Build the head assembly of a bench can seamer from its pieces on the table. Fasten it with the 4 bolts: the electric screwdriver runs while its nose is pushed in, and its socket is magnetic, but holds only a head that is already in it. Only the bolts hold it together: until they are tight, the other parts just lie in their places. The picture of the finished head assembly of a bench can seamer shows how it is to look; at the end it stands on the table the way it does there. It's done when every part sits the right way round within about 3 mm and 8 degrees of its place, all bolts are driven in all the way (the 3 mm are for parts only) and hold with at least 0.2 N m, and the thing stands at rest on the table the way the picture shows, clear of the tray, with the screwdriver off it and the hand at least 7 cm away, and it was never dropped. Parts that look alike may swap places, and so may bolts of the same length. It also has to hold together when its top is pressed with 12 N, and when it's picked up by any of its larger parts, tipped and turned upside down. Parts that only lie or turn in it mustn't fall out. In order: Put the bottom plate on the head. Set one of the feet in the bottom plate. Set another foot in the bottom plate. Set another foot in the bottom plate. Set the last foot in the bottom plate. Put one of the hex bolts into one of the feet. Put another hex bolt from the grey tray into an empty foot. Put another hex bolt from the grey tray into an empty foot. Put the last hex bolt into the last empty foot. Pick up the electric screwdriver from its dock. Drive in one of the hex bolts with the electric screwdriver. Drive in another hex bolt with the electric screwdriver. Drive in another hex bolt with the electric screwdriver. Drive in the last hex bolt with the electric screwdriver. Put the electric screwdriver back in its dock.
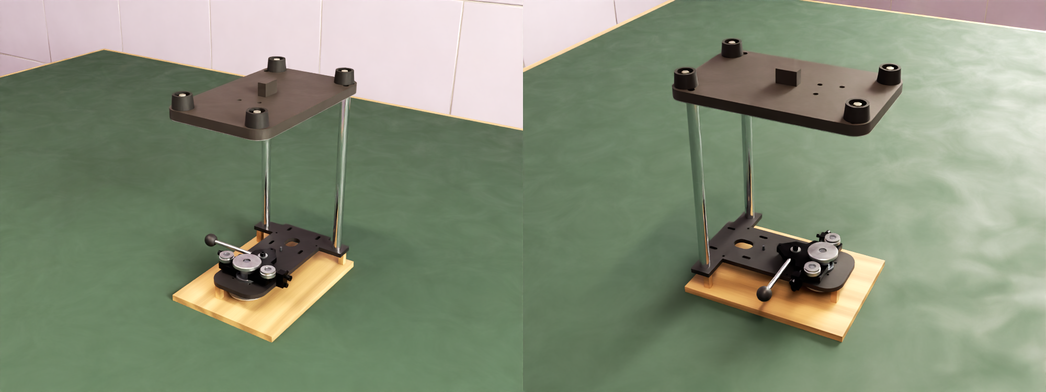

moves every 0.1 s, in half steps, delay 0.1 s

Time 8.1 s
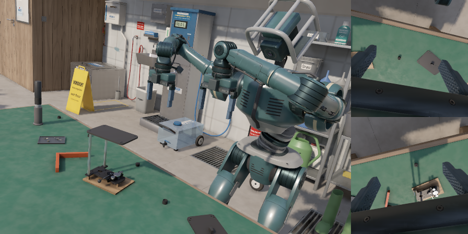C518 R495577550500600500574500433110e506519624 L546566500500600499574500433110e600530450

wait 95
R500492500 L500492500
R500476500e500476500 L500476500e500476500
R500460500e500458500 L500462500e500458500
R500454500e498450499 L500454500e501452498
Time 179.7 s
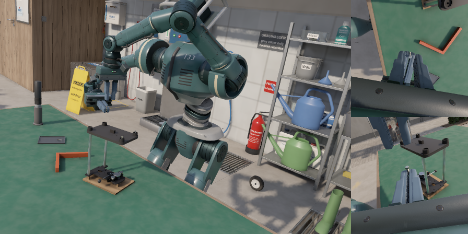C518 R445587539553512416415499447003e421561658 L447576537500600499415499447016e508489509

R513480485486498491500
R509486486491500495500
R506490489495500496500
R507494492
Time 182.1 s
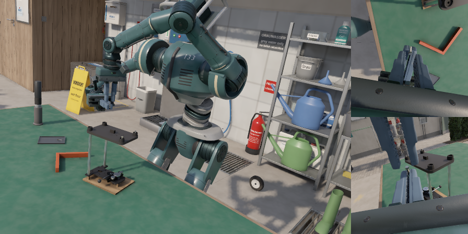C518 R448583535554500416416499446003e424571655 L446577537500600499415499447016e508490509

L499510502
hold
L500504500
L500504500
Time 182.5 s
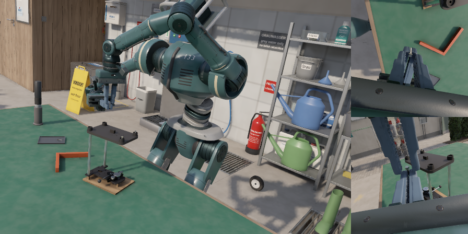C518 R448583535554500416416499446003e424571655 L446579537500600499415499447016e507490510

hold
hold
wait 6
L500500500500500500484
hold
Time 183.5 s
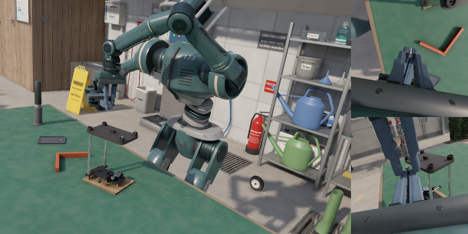C518 R448583535554500416416499446003e424571655 L446580537500600499415499447016e507491510

hold
hold
hold
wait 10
R500498500500500500510
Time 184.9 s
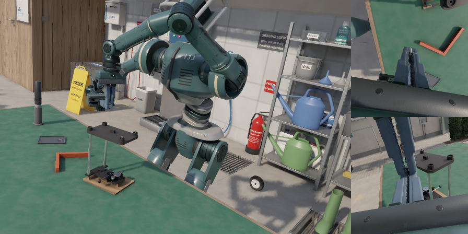C518 R448583535554500416416499446003e424571655 L446580537500600499415499447006e507491510

hold
R500500500
R494502511506500502500
R483504528513500506500
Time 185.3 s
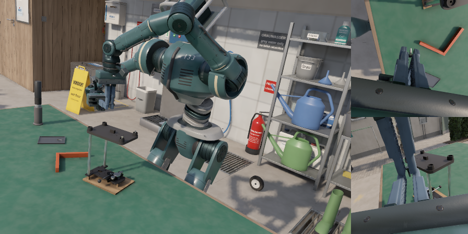C518 R448583535554500416416499446013e424571655 L446580537500600499415499447006e507491510

R471510539523500514500 L500496500
R461522542533502521497 L500488500502502501500
R459530537542504526508 L499478496504506501500
R462534532548506528500 L499472485504512501500
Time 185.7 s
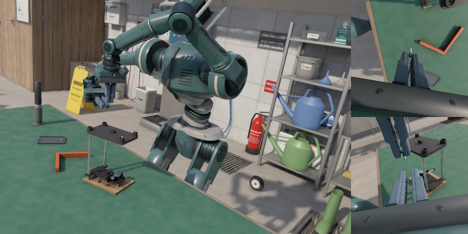C518 R441586543551523417415500447009e421554660 L446578537499600500415500448006e507490509

R462536526550508529500 L493478462505522504500
R463536524548506526500 L487490435511536506500
R459538523550508527500 L486500414513544504500
R457538522550508527500 L485508403516546503500
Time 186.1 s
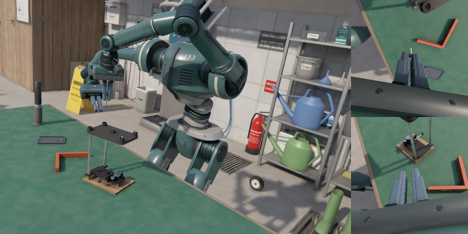C518 R433594549539561431413500451011e419543660 L444574526497600507406500466006e511492500

R457536522551510525500 L483514402516548503500
R457536522551512525503 L485518403514548502500
R457536524551516523500 L486518412512542502500
R454536525550520520497 L490518427511536499500
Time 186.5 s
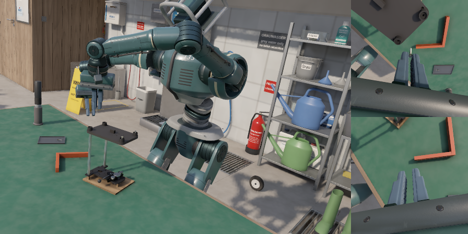C518 R423602553520588456409500458014e416553654 L441577505500598519400500501006e513505485

R454536525549526518497 L494518448509528499500
R456536526546532513500 L494520467506520500500
R458536526541538509500 L497518482502512501500
R460536527536542505500 L499518496500506500500
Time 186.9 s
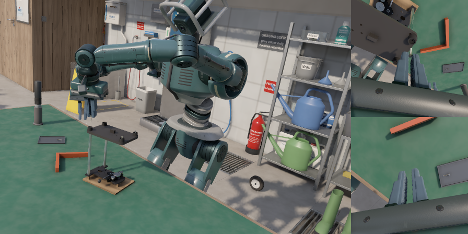C518 R413610559503599487402500478011e412564642 L440581495505597525402500519006e512515481

R460532525529546501500 L500516500
R463530524523550499500 L499512502500502500500
R465530523517554499500 L501506503
R467528519511556499503
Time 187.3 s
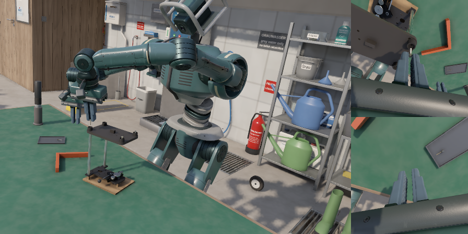C518 R404617564501600508401500515011e412568635 L440584495505597525402500522006e511517481

R468526515504556499500 L500500500
R471528512503556499497
R471528512503556499500
R470526509501556498500
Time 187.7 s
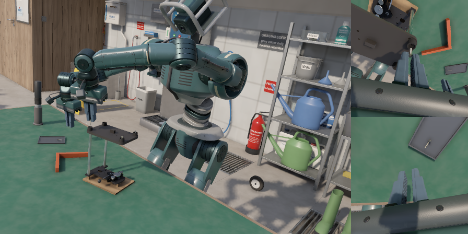C518 R397623567507599510416500554011e412570635 L440585495505597524402500522006e511517481

R470526509501556498500
R472528510503554499500
R476530509502548501500
R480530508500542500503
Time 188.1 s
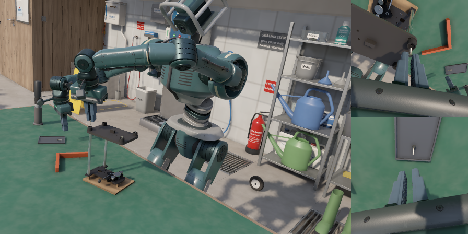C518 R391629569512599508445500584011e413571635 L440585495505597525402500522006e511517481

R488528505500532500500
R493528502500522500497
R496526501500514500500
R497520501500508500500
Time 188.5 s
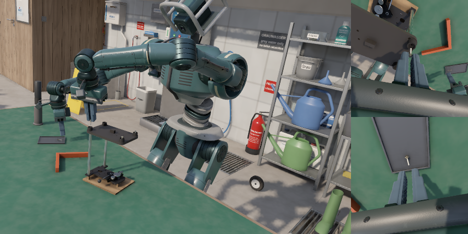C518 R389635570514599505465500594011e414574635 L440585495505597525402500522006e511517481

R500514500499504502500
hold
R500500500500500500500
R500498500500500500503
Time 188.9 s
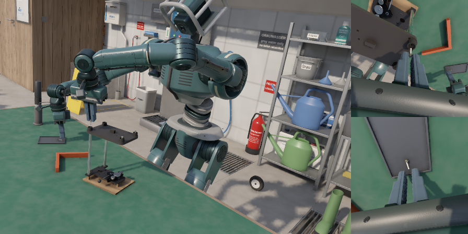C518 R388638570513599505468500595011e415575635 L440585495505597525402500522006e511517481

hold
hold
R500500500500500500497
hold
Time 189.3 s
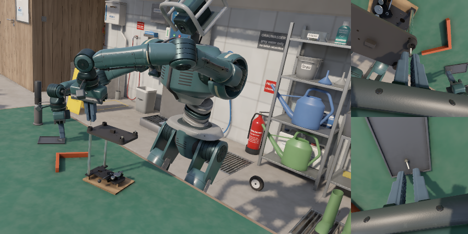C518 R388637570513599505468500595014e415575635 L440585495505597525402500522006e511517481

hold
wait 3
R500500500500500500503
hold
R500500500500500500497
